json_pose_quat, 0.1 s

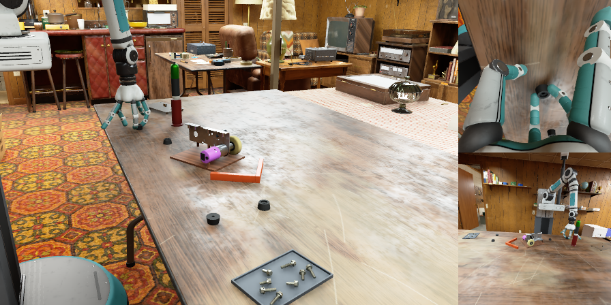R 412 215 18, 2 -2 -100, 64 -77 3, 51, tips 0 -34 147, 110 -36 131, 19 28 146, -19 27 146, -111 -36 131. Base. Camera 178 -1259 437, 37 86 -35, 92 -39 0
{"arm": {"position": [0.412, 0.215, 0.018], "rotation": [0.012, 0.940, 0.341, 0.004], "gripper": 0.051, "thumb": [0.000, -0.034, 0.147], "index": [0.110, -0.036, 0.131], "middle": [0.019, 0.028, 0.146], "ring": [-0.019, 0.027, 0.146], "little": [-0.111, -0.036, 0.131]}, "base": [0.000, 0.000, 0.000]}

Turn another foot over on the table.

{"arm": {"position": [0.408, 0.219, 0.017], "rotation": [0.003, 0.940, 0.341, -0.002], "gripper": 0.066, "thumb": [0.000, -0.039, 0.146], "index": [0.113, -0.037, 0.128], "middle": [0.021, 0.034, 0.146], "ring": [-0.021, 0.035, 0.146], "little": [-0.113, -0.037, 0.129]}}
